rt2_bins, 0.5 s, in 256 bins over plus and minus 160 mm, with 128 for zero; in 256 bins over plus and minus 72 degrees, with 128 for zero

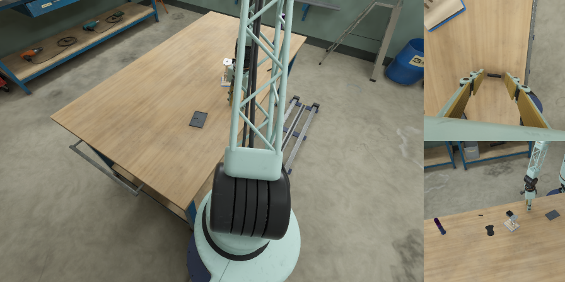R 337 -623 32, 0 0 -100, -99 14 0, 66. Base. Camera 19 149 825, 31 -49 -82, -84 -54 0

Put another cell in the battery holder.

0 128 128 128 128 128 128 207 128 128 128
